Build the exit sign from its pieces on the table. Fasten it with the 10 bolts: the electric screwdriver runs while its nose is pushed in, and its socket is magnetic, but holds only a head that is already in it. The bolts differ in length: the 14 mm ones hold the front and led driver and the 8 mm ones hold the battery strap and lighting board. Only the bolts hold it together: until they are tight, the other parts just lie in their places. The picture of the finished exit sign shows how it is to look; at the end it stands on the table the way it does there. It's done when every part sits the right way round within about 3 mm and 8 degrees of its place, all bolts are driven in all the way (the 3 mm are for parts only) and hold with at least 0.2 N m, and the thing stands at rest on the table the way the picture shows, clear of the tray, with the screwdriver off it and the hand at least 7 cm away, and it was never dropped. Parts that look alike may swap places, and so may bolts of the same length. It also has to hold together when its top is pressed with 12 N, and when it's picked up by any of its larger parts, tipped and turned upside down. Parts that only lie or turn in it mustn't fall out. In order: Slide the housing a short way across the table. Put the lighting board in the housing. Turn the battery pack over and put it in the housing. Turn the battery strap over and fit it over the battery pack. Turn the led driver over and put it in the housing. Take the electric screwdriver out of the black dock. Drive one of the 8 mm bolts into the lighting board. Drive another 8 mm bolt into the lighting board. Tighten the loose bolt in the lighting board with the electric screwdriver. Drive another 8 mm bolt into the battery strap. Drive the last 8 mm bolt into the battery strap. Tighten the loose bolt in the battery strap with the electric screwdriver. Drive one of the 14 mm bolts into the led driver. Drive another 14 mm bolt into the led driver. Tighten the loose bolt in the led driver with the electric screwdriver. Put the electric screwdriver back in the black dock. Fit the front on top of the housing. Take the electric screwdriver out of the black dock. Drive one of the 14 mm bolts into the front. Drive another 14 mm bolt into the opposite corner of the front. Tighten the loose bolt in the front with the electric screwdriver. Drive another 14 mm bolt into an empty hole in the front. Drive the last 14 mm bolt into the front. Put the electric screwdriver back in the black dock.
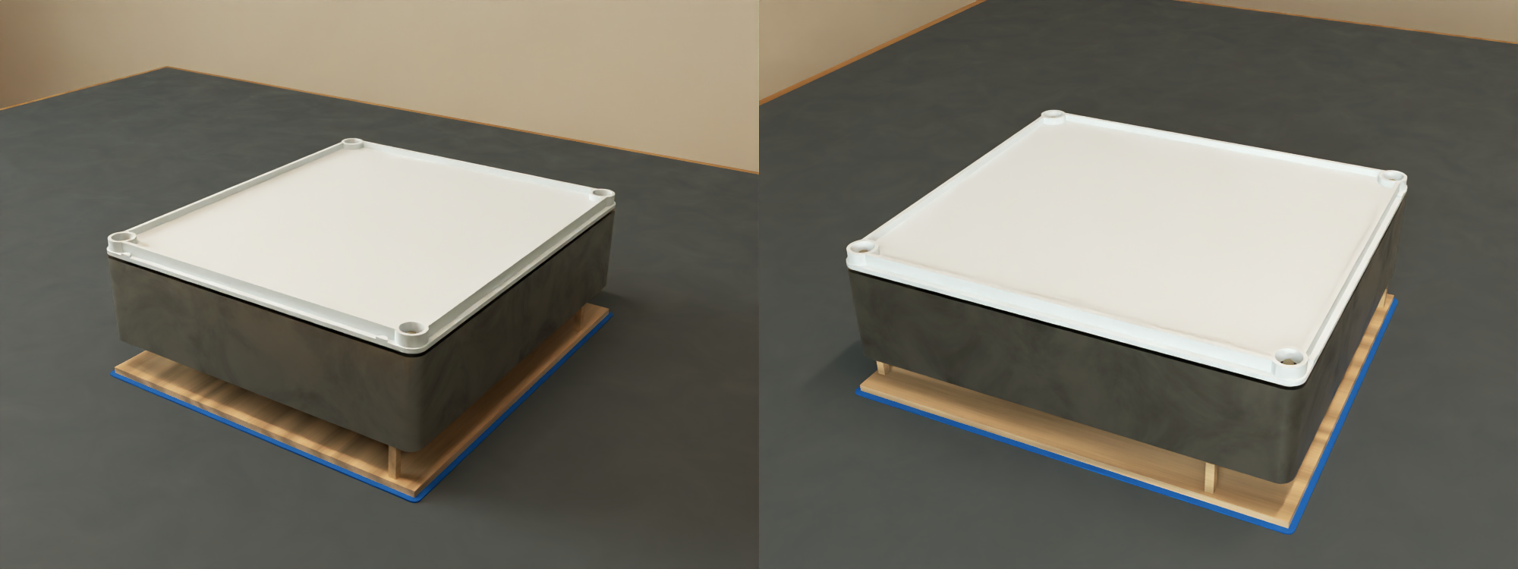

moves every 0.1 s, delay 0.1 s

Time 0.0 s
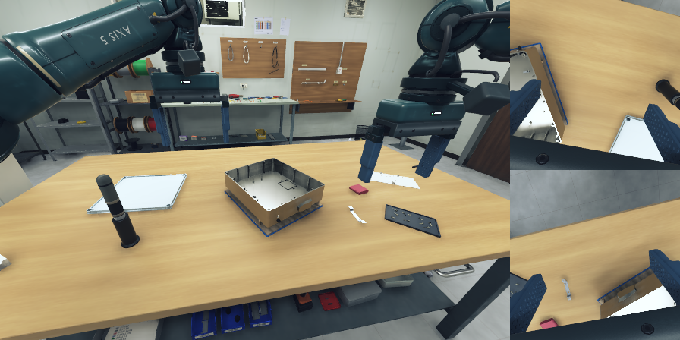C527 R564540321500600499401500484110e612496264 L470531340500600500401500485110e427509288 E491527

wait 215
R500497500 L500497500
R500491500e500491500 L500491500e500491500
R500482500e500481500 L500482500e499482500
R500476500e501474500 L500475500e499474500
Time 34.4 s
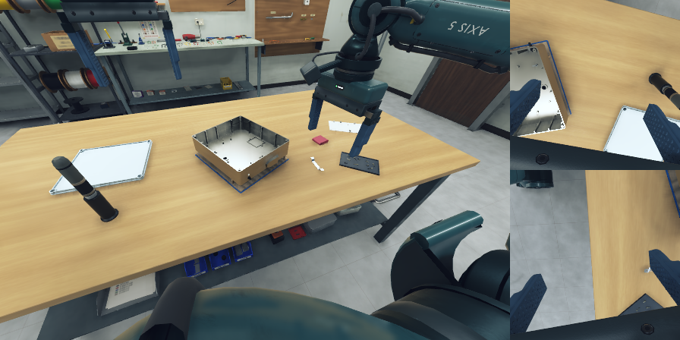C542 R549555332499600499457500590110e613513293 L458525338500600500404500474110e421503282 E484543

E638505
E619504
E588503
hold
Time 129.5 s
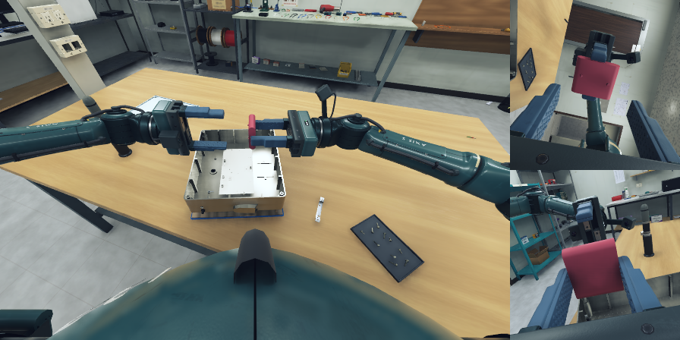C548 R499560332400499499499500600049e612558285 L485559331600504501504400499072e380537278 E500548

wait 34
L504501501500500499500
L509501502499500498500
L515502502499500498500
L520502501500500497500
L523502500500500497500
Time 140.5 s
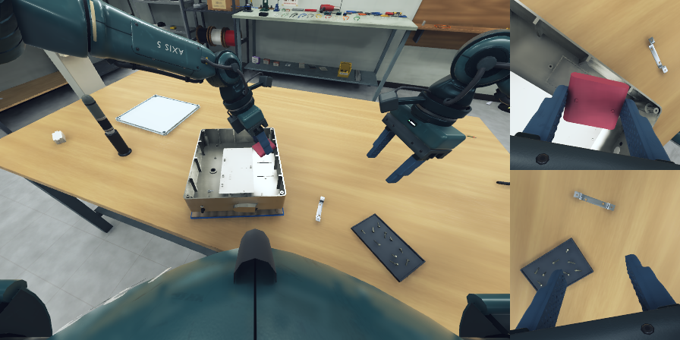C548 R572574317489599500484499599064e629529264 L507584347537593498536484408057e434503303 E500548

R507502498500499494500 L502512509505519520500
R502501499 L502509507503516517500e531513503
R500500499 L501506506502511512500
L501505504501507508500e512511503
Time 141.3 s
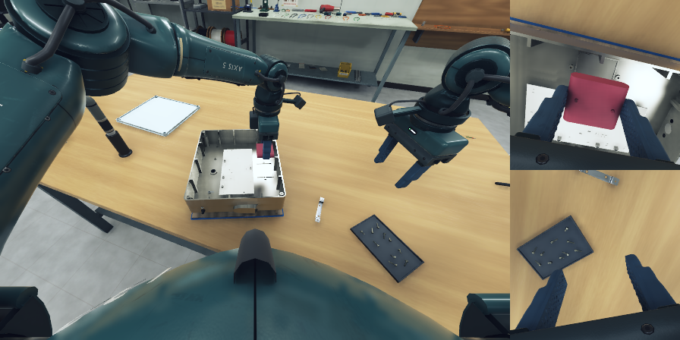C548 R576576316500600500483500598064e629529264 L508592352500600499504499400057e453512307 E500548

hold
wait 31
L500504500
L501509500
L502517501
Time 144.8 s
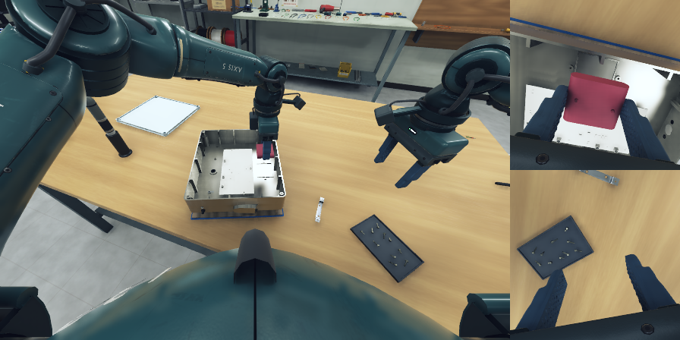C548 R576576316500600500483500598064e629529264 L508593352500600499504499400057e453513307 E500548

L501523501
L500529500e499521505
L500530500501500500500
L499527499
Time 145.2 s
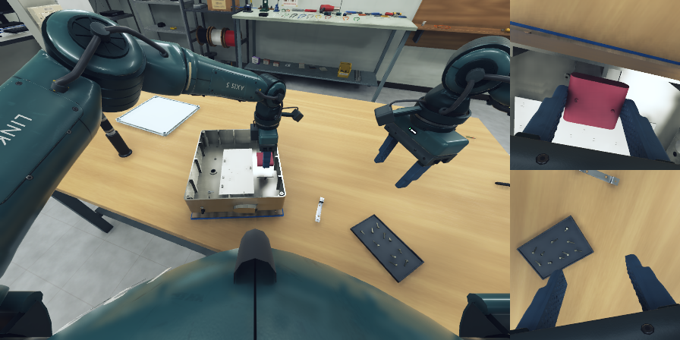C548 R576576316500600500483500598064e629529264 L509603352500600499504499400057e454519309 E500548

L500522499
L500515499
L501509501
L501504501
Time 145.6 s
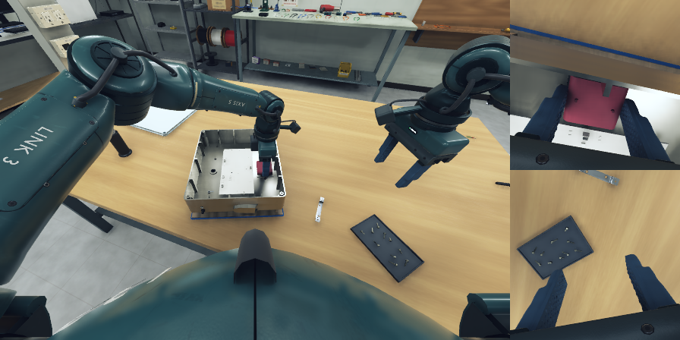C548 R576576316500600500483500598064e629529264 L509611352500600500504500400057e455524310 E500548

L501503501
hold
hold
hold
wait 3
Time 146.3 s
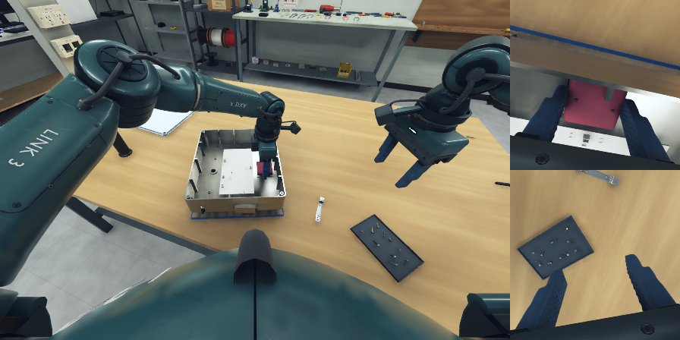C548 R576576316500600500483500598064e629529264 L509612352499600499504499400057e456526310 E500548

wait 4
L501502500
hold
L501502501e497505501
L501503501
L500503501
L500501501e498505501
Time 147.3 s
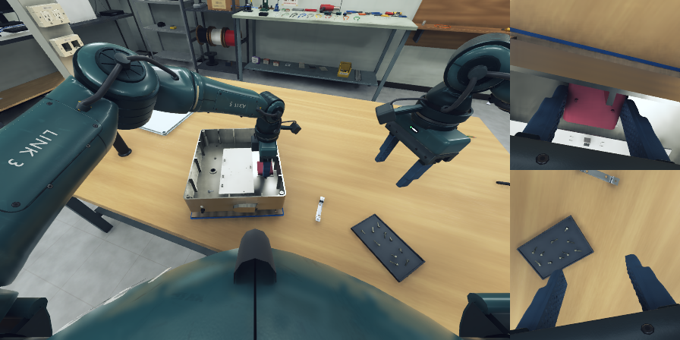C548 R576575316500600500483500598064e629529264 L509612352500600500504500400057e455526310 E500548

L500501501
hold
hold
hold
hold
hold
hold
hold
hold
L500501500
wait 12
L500501499
hold
L500501498
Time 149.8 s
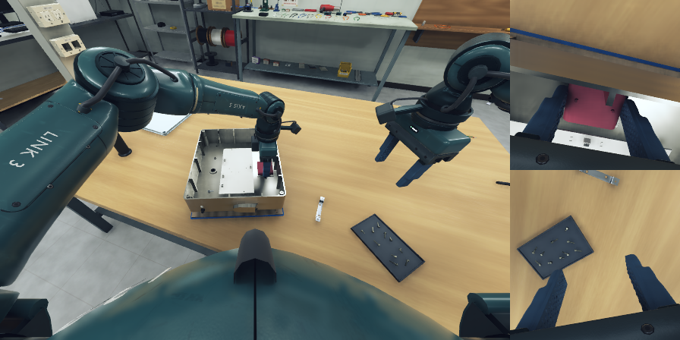C548 R576575316500600500483500598064e629529264 L509612352500600500504500400057e454527310 E500548

hold
L500502499
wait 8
L500501500500500500514
L500501499500500500507
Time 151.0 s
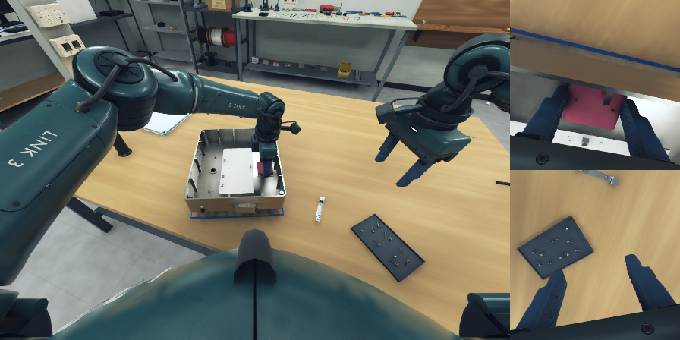C548 R576575316500600500483500598064e629529264 L509612352500600500504500400057e454527310 E500548

L500500499
hold
L500498500
L500497500
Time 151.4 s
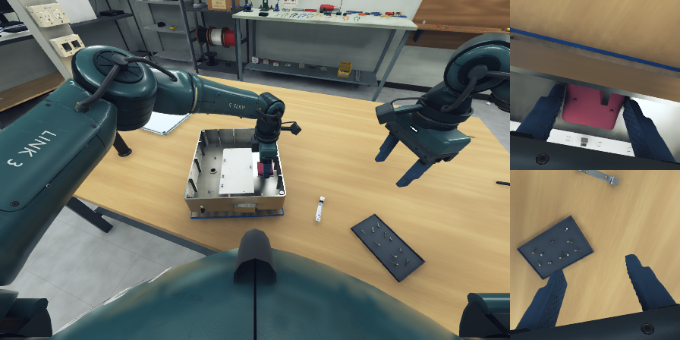C548 R576575316500600500483500598064e629529264 L509612352500600500504500400064e454527310 E500548

L500491500
L500485500
L499476500
L499469500
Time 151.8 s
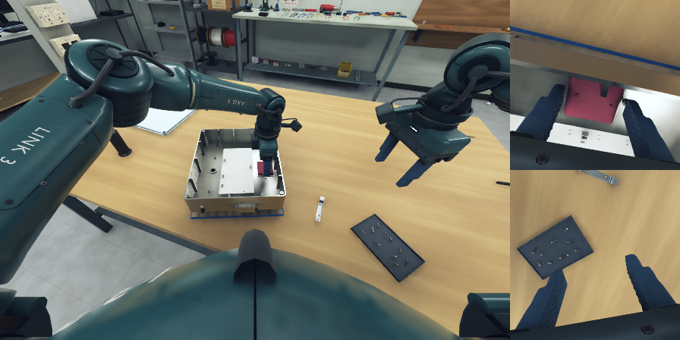C548 R576575316500600500483500598064e629529264 L509608352500600500504500400064e453525310 E500548

L500463501
L503460501
L503460500
L501464499
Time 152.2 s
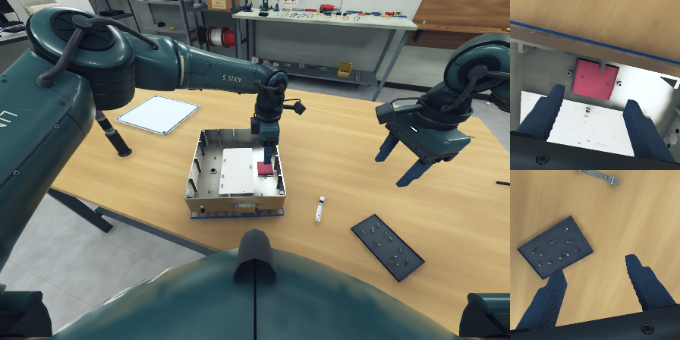C548 R576575316500600500483500598064e629529264 L509594352500600500504500400064e452517308 E500548

L500471499
L500480500
L500488501
hold
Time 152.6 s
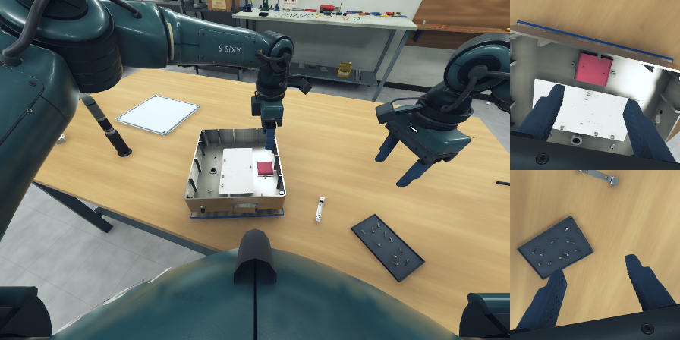C548 R576575316500600500483500598064e629529264 L510581352500600500504500400064e451511307 E500548

hold
hold
hold
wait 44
R498502501500501500500 L496500499
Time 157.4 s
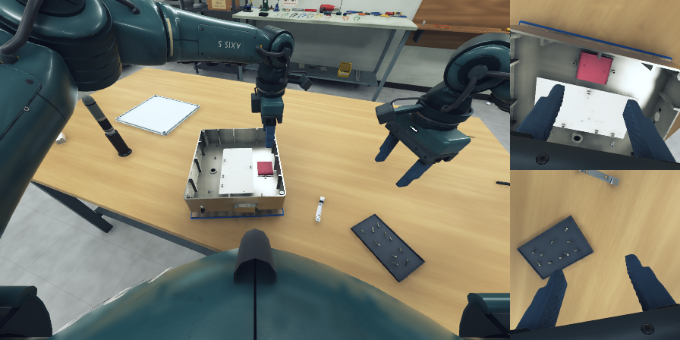C548 R576575316500600500483500598064e629529264 L510580352500600500504500400064e451511307 E500548

R496505501500502500507 L491499497
R490509502499505500500 L484499494500501500500
R484513502500508500512 L478499490500502500500
R477519503500511500500 L469499487500502500500e467486495
